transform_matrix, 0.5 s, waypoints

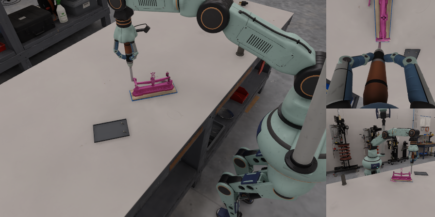R 647 156 222, 0 -1 -100, -37 93 -1, 22, tips 0 -25 144, 15 7 142, -15 7 142. Base. Camera -11 782 836, 41 -55 -73, -80 -60 -1
matrix: -0.928 -0.372 -0.003 0.647 -0.372 0.928 -0.008 0.156 0.006 -0.006 -1.000 0.222; gripper: 0.022; thumb: 0.000 -0.025 0.144; index: 0.015 0.007 0.142; middle: -0.015 0.007 0.142
base: 0.000 0.000 0.000

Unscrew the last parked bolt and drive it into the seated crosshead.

matrix: -0.928 -0.372 -0.003 0.645 -0.372 0.928 -0.008 0.153 0.005 -0.006 -1.000 0.222; gripper: 0.007; thumb: -0.001 0.003 0.128; index: -0.003 -0.007 0.128; middle: 0.005 -0.012 0.125
